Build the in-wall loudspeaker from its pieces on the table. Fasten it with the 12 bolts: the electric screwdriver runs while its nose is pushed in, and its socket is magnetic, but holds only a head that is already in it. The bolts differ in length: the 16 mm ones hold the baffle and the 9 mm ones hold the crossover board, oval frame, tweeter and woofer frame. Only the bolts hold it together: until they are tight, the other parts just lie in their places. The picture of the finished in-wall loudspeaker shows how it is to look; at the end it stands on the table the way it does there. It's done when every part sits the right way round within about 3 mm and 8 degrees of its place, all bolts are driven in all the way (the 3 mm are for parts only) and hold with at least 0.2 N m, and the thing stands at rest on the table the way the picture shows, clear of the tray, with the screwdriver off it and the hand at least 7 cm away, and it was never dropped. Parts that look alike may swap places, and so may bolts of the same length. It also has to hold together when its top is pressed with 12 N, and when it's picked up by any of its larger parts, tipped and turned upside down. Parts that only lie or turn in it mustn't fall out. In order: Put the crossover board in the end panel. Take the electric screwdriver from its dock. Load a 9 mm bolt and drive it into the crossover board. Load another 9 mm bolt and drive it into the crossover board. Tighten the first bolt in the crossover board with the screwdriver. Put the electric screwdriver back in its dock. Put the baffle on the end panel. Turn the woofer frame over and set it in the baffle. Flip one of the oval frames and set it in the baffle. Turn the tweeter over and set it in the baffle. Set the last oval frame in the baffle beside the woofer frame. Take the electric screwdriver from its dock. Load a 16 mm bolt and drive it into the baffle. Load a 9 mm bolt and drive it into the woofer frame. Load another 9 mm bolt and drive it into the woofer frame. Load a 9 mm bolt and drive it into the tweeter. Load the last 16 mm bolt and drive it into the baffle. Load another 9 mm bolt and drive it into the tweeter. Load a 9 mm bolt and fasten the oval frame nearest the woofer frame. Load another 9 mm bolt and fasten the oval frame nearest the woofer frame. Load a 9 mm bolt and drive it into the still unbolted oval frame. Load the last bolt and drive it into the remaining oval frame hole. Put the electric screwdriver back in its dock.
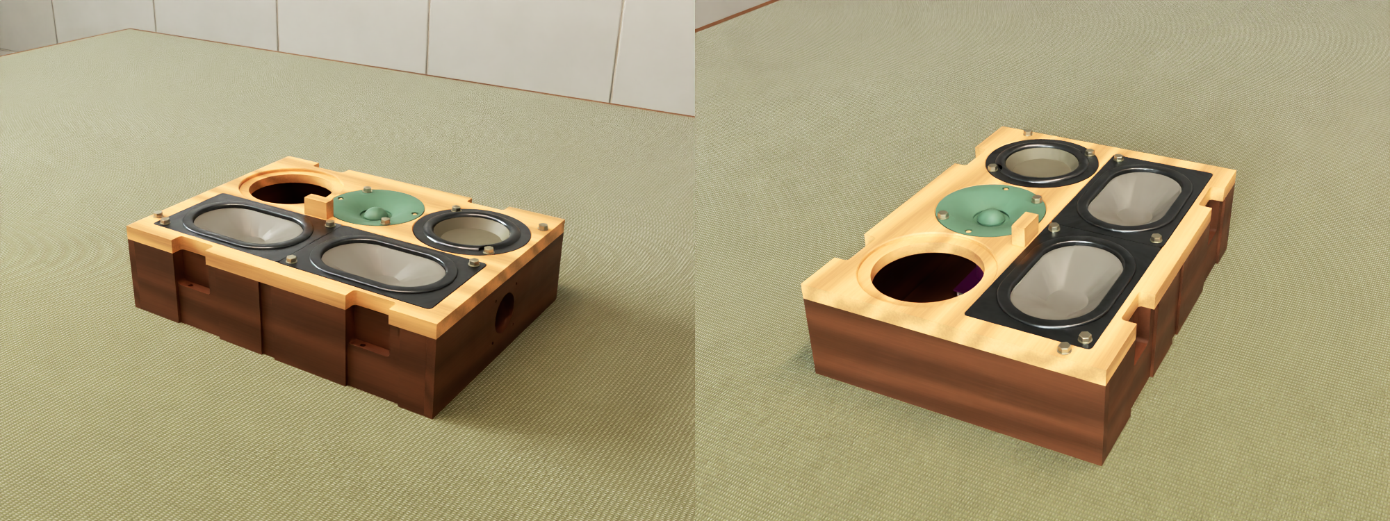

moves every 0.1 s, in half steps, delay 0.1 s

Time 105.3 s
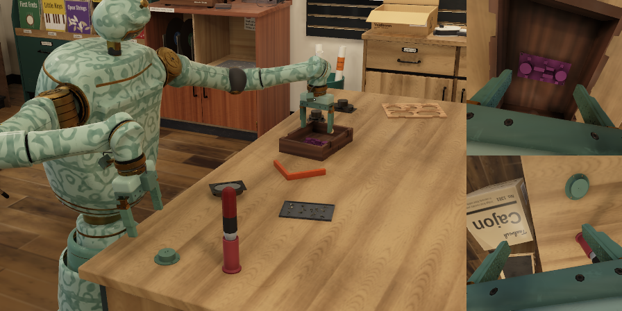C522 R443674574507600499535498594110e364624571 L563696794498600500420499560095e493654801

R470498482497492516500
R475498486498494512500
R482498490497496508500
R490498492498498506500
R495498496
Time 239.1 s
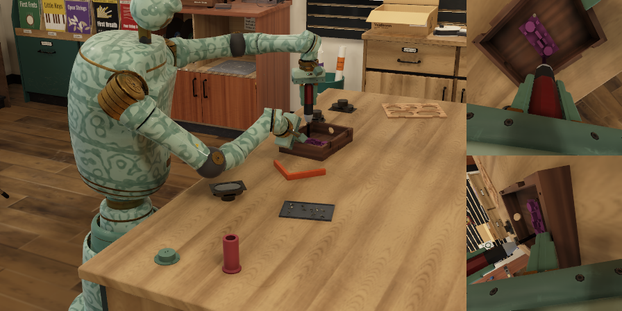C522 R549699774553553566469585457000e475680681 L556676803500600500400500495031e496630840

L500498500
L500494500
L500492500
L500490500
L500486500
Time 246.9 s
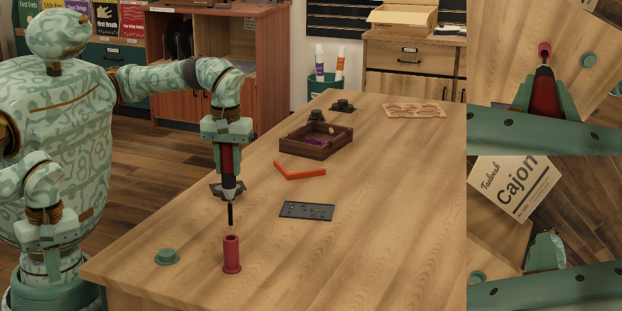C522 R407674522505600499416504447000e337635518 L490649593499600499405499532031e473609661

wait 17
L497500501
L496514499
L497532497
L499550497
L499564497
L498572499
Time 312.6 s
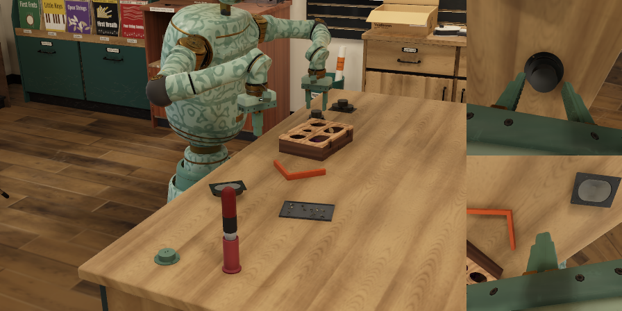C522 R510674716505600499415504447000e440635711 L570700863498600499413499550056e579638933

L499512502
L500518500
L500520500
L498516499
L498510499
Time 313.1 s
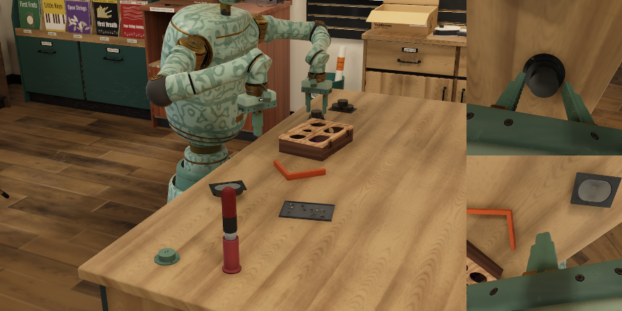C522 R510674716505600499415504447000e440635711 L570705863498600499413499550056e579640933

L500504500
hold
hold
L499500502500500500473
hold
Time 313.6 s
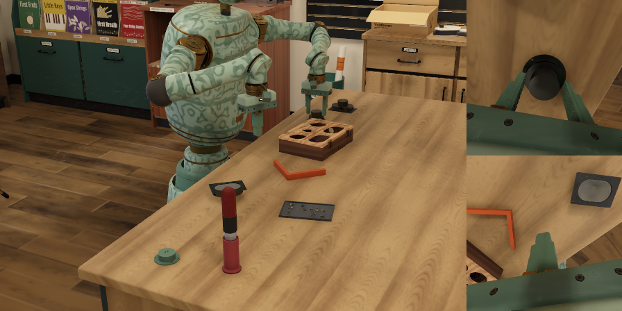C522 R510674716505600499415504447000e440635711 L570705863498600499413499550050e579640933

hold
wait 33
L498494499
L497474501
L500452500
L501434498
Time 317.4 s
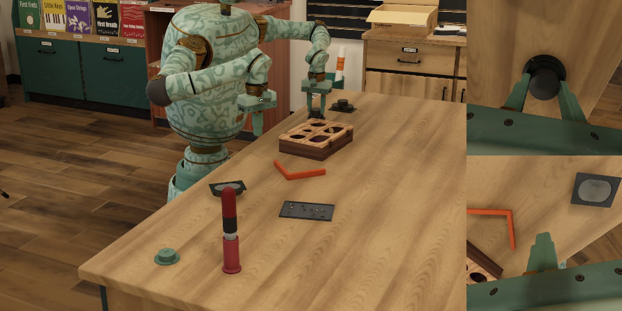C522 R511674716505600499415504447000e440635711 L570700863498600499413499550042e579638933

R503498505503500499516 L504428495497500501500
R514498521508496494500 L510426482485500506500
R528496543519492487529 L519428468475500513500
R542492564527490482500 L528430454461500521500
R553490576533488477528 L534432442451500526500
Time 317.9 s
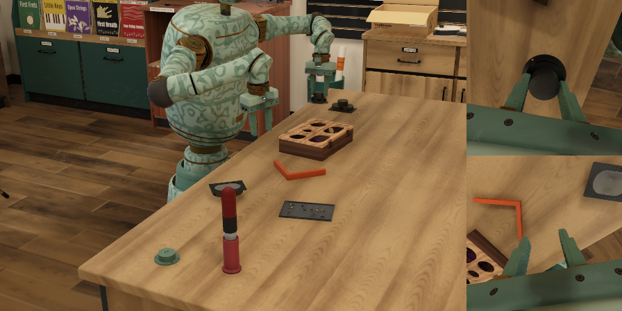C522 R515673722511599509418514444044e441635711 L573683858491599486413499550042e578632936

R556490584537486477500 L537432434446500529500
R556488586538486475518 L534432429446498529500
R556486586539486473500 L529432425445498526500
R556484586539486473500 L523432423445498526500
R558484587537486470500 L520434420446498529500
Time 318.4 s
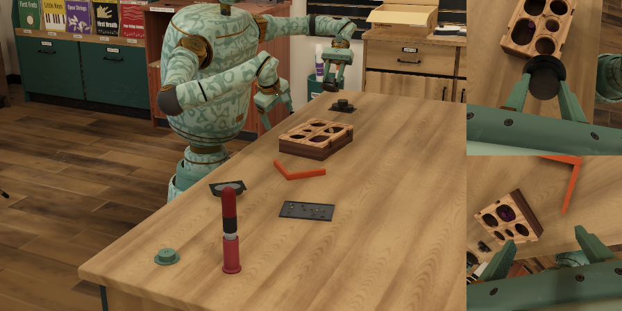C522 R530669745528586543433550445090e447642711 L582666840468576443413501550042e576633938

R561484590539488466500 L518438420446500529500
R563482590539490464500 L511444422446500529500
R561480590539490464500 L501456433448498529500
R560480592538490462500 L481482456448498529500e484582484
R558480591537492464500 L465508480451498526500e463608496
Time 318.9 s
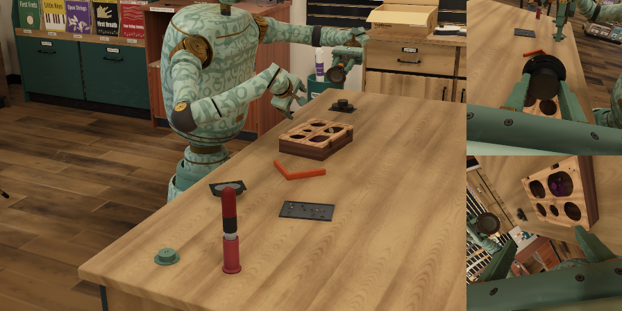C522 R545664768543554572458583462090e457657716 L585653821454530416413502549042e579644930

R559480589537494464500 L460520495459500522500
R560480587536496461500 L466520501469500517500e458582499
R556478584536498461500 L478512501482500509500
R550478578535498465500 L489506501e484528497
R537484559526498473500 L496500501
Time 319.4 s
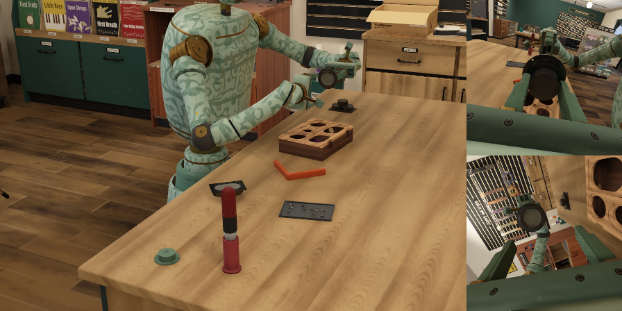C522 R561658791550512586491599492090e469679731 L578658820453499412412503547042e570666930

R527490540519500481500
R513494523510500489500
R506498513
R507498517
R512498527
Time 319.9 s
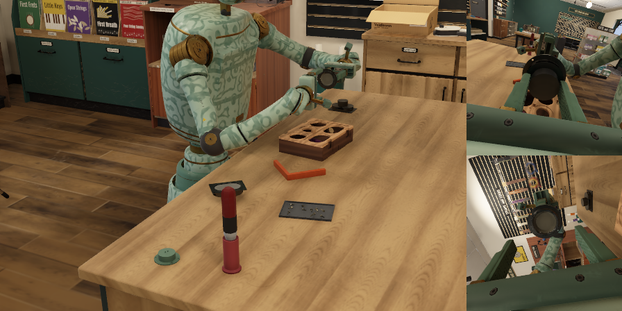C522 R566656799550496587503600503090e476688743 L577658820452499412412503548042e569667929

R516498535
R517498537
R516498535
R514498528
R508500515
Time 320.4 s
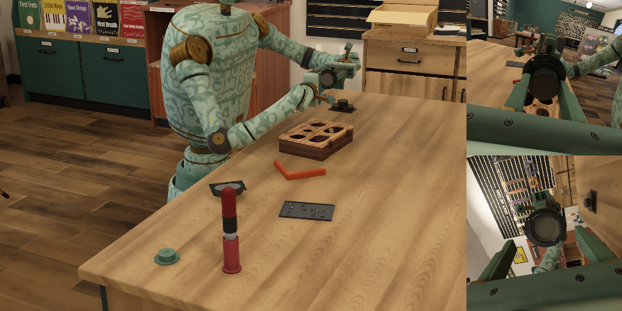C522 R570656808549496587503600503090e481689748 L577658820452499412412503548042e569667929

R501500504
hold
hold
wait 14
R502498507
R510500522501500503500
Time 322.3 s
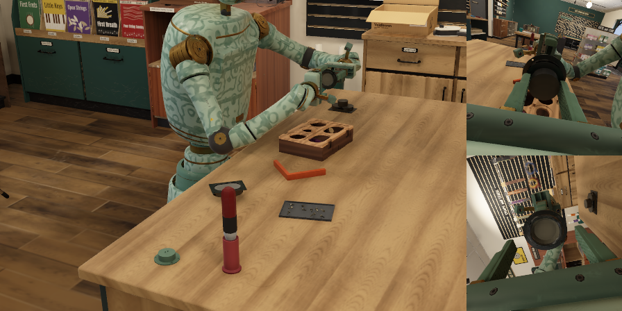C522 R571656810550496587503600503090e482689749 L577658820452499412412503548042e569667929

R515500532501498503500
R513500530
R508500520
R503498509
hold
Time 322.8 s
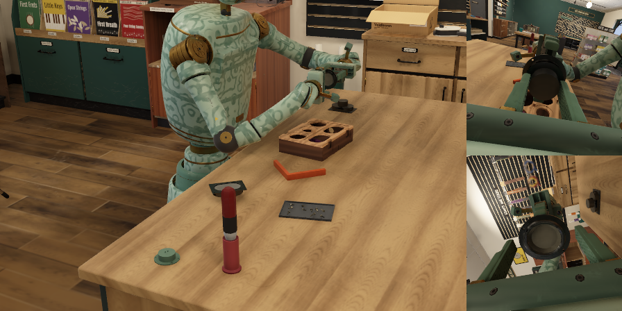C522 R574656816549496587502600504090e486689752 L577658820452499412412503548042e569667929

hold
R498500499500500500471
hold
hold
hold
hold
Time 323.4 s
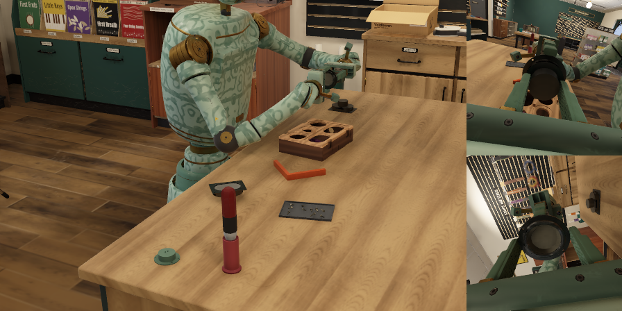C522 R574656815549496587502600503074e486689752 L577658820452499412412503548042e569667929

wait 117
L499500502500500500514
L499500502500500500510
hold
L498498499
L499498502
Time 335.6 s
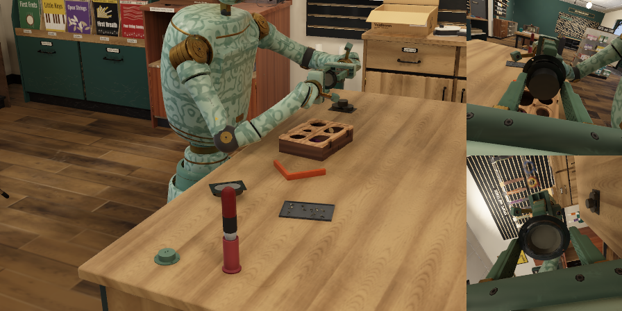C522 R574656815549496587501600503074e486689752 L577658820452499412412503548052e569667929

L508498520e491504508
R499500502497500501500 L519498538e485508514
R496514505481502513500 L523498545
R494528506463502523500 L521502545502500501506e486504516
R492532504455500529500 L518514546516498501500e487498521
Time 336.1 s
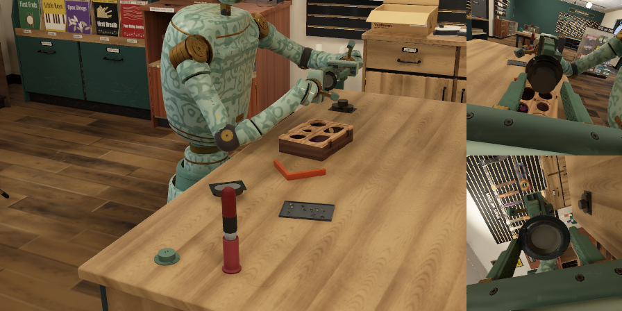C522 R574660817549513586492599489074e488685747 L582658829453500412412502547058e566668933

R491534503452500530500 L516528554535498501509e492478531
R489532503453502529500 L517542569557496500500
R490532499453502529500 L522552587571492500500
R490532499453502529500 L527552597577482498500
R490530499452502530500 L531550603577474496500
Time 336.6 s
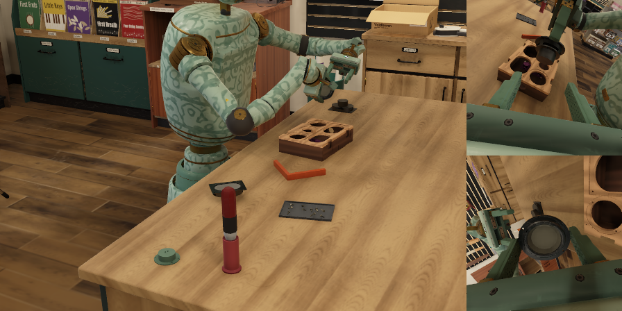C522 R572671817540562568466579448074e501665737 L588668849460545420409479535067e565651946

R488528498453504529500 L532548607576472494500
R489528496451504528500 L531546609576472494500
R489528496451504528500 L529546609576472494500
R487524494451504528500 L529548609575470491500
R487522494451504526500 L529554604571466483500
